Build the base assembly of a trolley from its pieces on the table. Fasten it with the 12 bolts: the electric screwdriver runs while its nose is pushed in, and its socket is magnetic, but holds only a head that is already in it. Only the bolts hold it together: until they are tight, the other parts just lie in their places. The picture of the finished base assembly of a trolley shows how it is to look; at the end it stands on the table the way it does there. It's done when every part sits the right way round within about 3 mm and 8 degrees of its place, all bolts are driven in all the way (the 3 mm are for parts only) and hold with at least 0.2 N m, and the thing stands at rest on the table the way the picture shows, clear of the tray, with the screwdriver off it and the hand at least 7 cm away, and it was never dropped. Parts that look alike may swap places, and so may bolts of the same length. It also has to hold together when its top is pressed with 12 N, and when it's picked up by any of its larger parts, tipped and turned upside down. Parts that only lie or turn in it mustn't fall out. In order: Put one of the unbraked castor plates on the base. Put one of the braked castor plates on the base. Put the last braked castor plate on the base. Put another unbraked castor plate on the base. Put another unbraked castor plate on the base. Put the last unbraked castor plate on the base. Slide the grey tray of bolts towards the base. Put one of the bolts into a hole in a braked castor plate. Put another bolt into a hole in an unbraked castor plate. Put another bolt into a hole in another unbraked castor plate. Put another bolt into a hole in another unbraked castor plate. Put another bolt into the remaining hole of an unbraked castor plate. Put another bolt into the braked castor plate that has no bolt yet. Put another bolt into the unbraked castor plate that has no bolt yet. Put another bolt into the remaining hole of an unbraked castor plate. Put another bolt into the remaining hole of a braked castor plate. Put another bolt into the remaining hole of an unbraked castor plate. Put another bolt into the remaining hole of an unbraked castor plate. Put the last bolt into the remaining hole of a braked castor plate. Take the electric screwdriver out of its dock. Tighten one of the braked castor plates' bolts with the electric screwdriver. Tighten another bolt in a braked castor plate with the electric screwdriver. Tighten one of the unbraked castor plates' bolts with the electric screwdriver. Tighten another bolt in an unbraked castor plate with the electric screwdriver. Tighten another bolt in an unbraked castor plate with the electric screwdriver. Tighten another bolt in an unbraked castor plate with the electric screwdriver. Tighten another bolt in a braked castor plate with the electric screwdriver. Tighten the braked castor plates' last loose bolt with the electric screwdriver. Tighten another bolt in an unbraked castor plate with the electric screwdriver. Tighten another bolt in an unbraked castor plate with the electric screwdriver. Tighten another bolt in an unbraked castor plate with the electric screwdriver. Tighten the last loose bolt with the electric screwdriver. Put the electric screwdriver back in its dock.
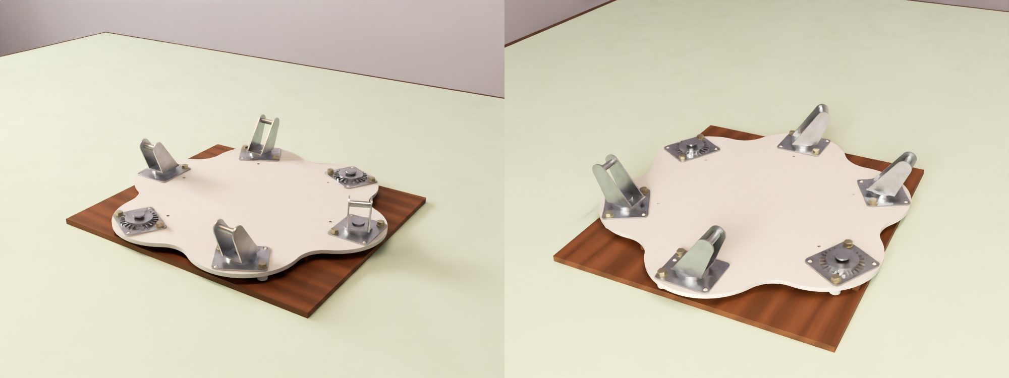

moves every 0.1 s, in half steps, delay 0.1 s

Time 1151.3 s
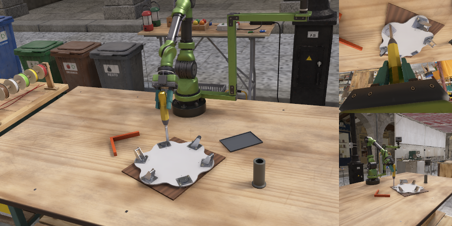C527 R476650558484581444596500472034e510565653

hold
hold
R499508502
hold
hold
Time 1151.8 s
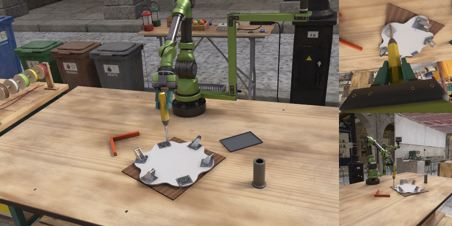C527 R476651558484581444596500472034e510565653

R499508502
hold
hold
R499508502
hold
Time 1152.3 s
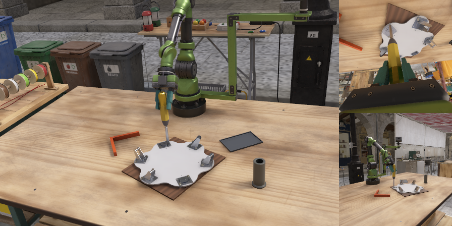C527 R476651558484581444596500472034e510565653

hold
R499508502
hold
hold
R499508502
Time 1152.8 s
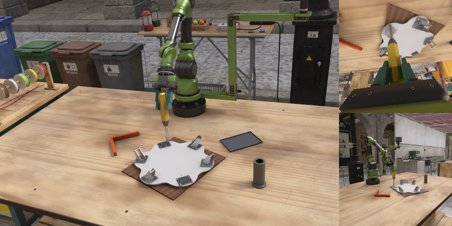C527 R476651558484581444596500472034e510565653

hold
hold
R499508502
hold
hold
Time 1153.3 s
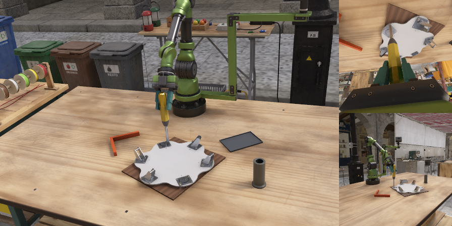C527 R476651558484581444596500472034e510565653

hold
hold
hold
hold
Re487500499
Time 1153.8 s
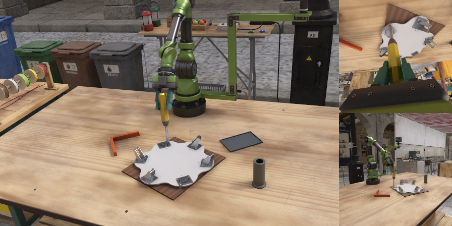C527 R476652558484581444596500472034e510565652

R499508504
hold
R499508502
R499508502
hold
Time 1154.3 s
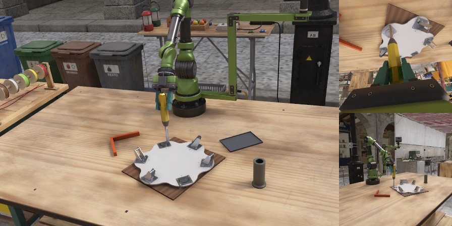C527 R476652558484581444596500472034e508565653

hold
R499510502
hold
hold
hold
hold
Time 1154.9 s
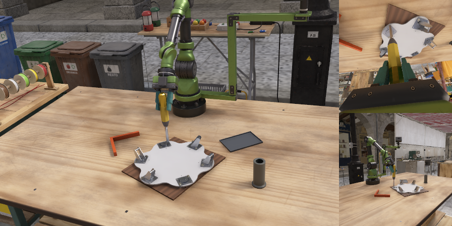C527 R476652558484581444596500472034e508565653

hold
hold
hold
hold
hold
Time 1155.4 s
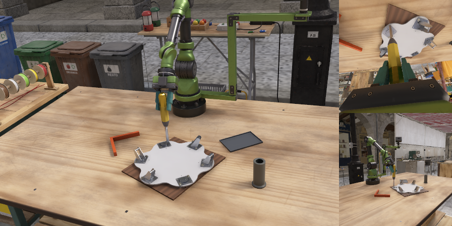C527 R476652558484581444596500472034e508565653

hold
hold
hold
hold
hold
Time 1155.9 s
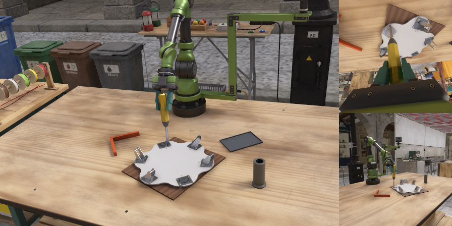C527 R476652558484581444596500472034e508565653

hold
hold
hold
hold
hold
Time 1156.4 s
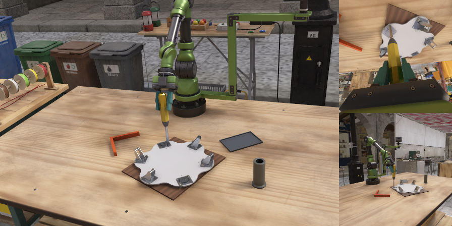C527 R476652558484581444596500472034e508565653

hold
hold
hold
hold
hold
hold
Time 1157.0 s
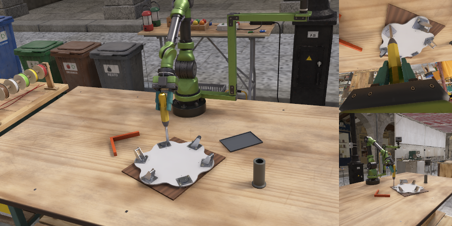C527 R476652558484581444596500472034e508565653

hold
hold
hold
hold
hold
hold
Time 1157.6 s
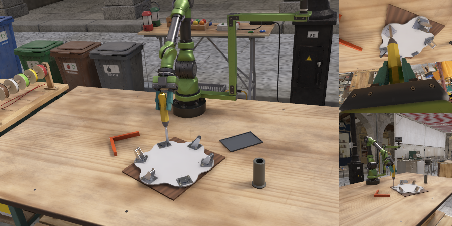C527 R476652558484581444596500472034e508565653

hold
hold
hold
hold
hold
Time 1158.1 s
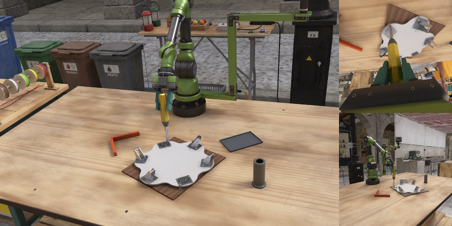C527 R476652558484581444596500472034e508565653

hold
hold
hold
hold
hold
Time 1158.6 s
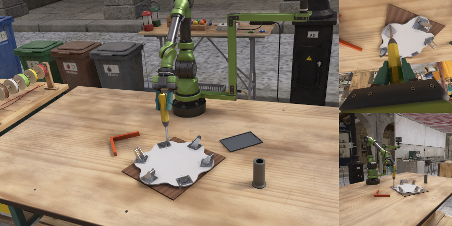C527 R476652558484581444596500472034e508565653

hold
hold
hold
hold
hold
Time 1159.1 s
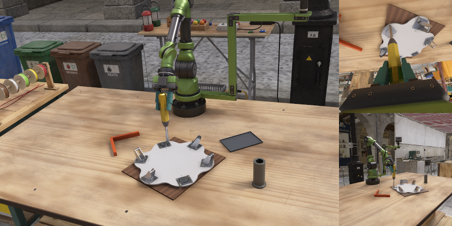C527 R476652558484581444596500472034e508565653

hold
hold
hold
hold
hold
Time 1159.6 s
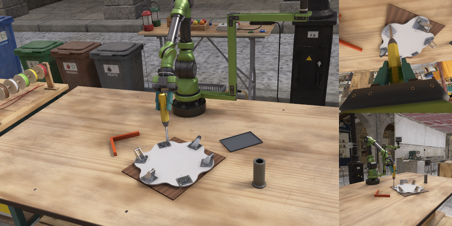C527 R476652558484581444596500472034e508565653

hold
hold
hold
hold
hold
hold
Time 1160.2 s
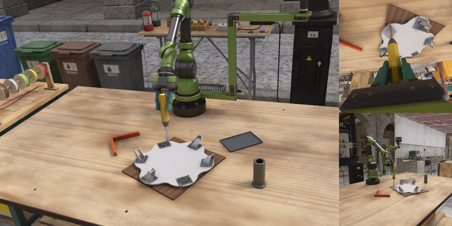C527 R476652558484581444596500472034e508565653

hold
hold
hold
hold
hold
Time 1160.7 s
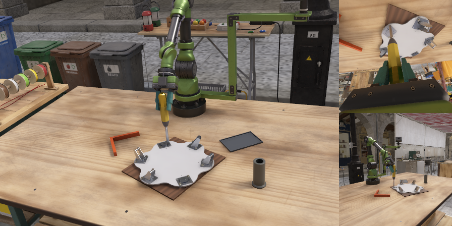C527 R476652558484581444596500472034e508565653

hold
hold
hold
hold
hold
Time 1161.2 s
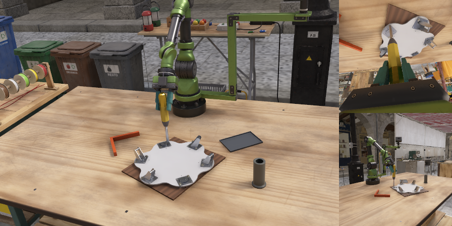C527 R476652558484581444596500472034e508565653

hold
hold
hold
hold
hold
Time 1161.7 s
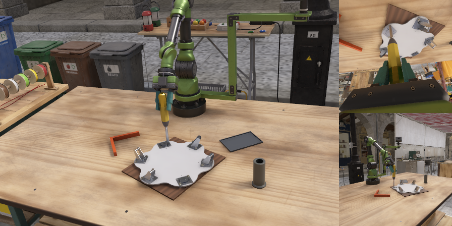C527 R476652558484581444596500472034e508565653

hold
hold
hold
hold
hold
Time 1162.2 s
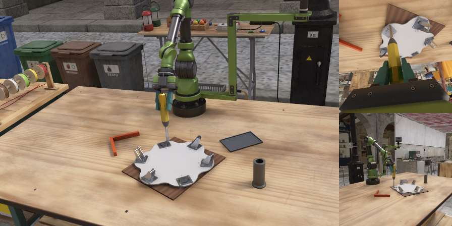C527 R476652558484581444596500472034e508565653

hold
hold
hold
hold
hold
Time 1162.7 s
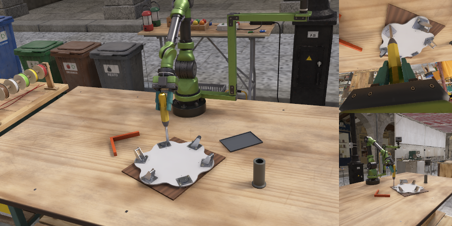C527 R476652558484581444596500472034e508565653

hold
hold
hold
hold
hold
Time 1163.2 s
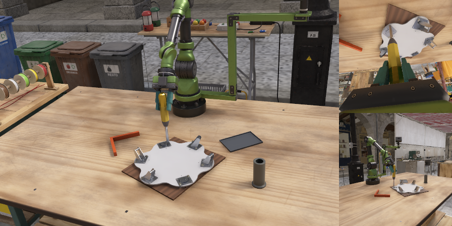C527 R476652558484581444596500472034e508565653

hold
hold
hold
hold
hold
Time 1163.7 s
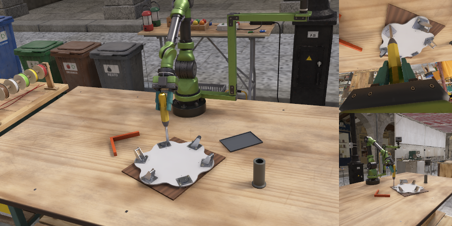C527 R476652558484581444596500472034e508565653

hold
hold
R499504502
R499500502
R499490502
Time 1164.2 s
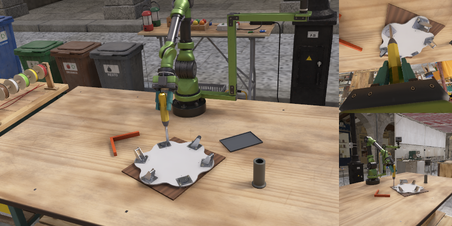C527 R476651558484581444596500472034e509565653

R499478502
R499458502
R502442501
R510440497500496500500
R521446495500494500500
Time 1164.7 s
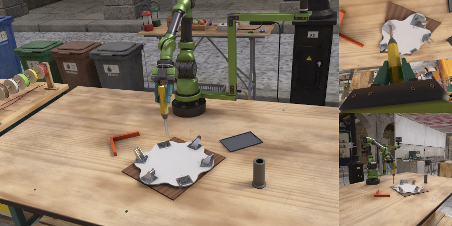C527 R477641558484582445596500473034e511566659

R542458493497490501500
R561472487497486501500
R575486484498482499500
R580498482499480497500
R572508485499482497500
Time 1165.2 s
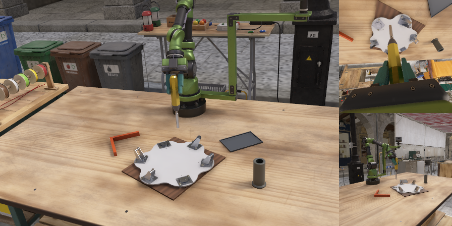C527 R494635555492581442599500486034e511567662

R558516488500486500500
R539528494500490500500
R521536495
R508536497
R501534498
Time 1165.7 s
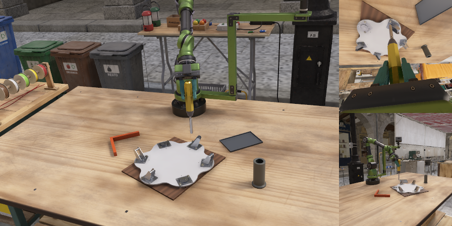C527 R503642553496581442600500493034e510566658

R498524499
R499514502
R500504500
R500500500500498500500
hold
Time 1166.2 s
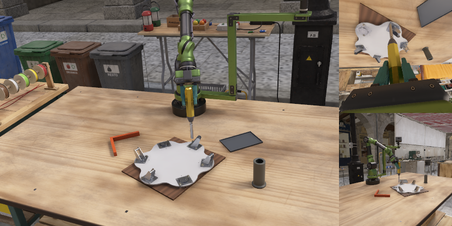C527 R503646553497581442600499494034e510565656

hold
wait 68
R501504498
R501510496
R501512496
R501512498
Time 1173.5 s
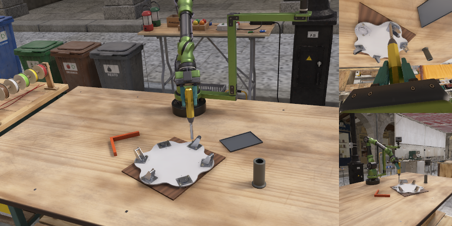C527 R503648552497581441600499494034e509565654

R500510500
R499510502
R501512503
hold
R501506503
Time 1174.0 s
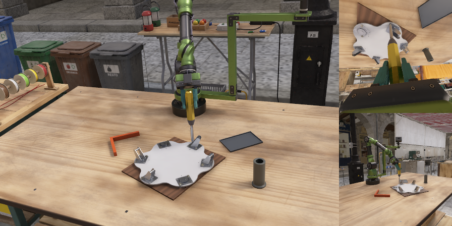C527 R503650552497581441600500494034e509565653

hold
hold
R503506499
hold
R501508503
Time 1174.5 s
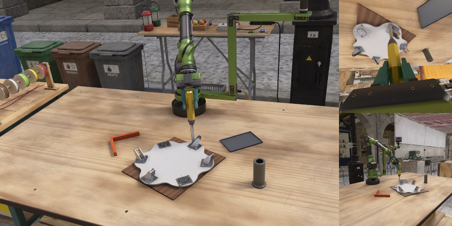C527 R503650552497581441600500494034e509565653

hold
R500506500
R500508500
hold
R497506501
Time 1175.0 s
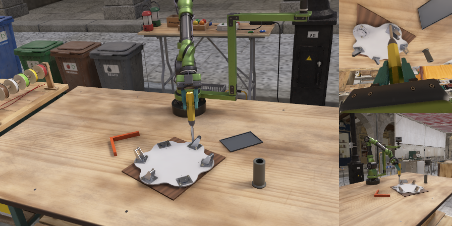C527 R503651552497581442600500494034e509565653

hold
hold
R499508502
hold
hold
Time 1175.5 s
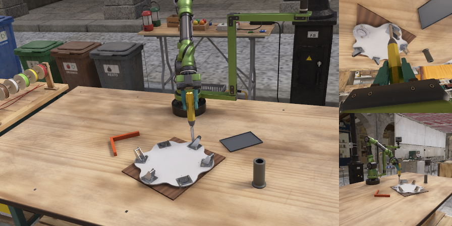C527 R503651552497581441600499494034e509565653

hold
hold
R498508499
hold
hold
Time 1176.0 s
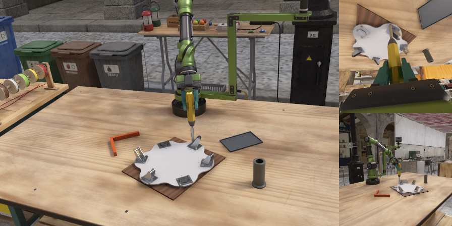C527 R503651552497581442600499494034e509564652

R499506502
hold
hold
R497508501
hold
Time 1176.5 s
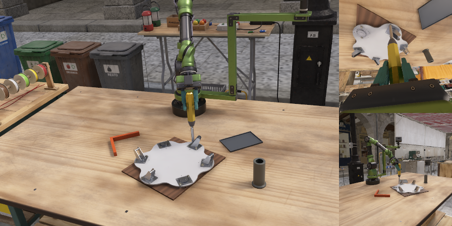C527 R503651552497581441600499494034e509564652

hold
hold
hold
hold
R500508500
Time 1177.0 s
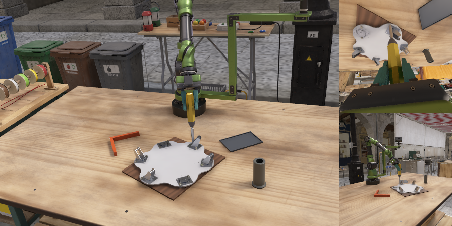C527 R503651552497581441600499494034e509564652

hold
hold
hold
hold
R499508502
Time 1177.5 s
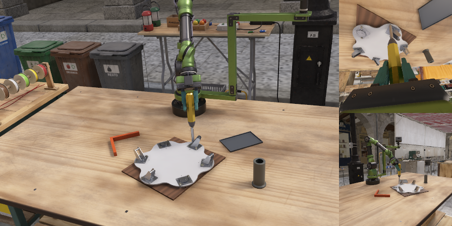C527 R503652552497581442600499494034e509564652

hold
hold
hold
hold
hold
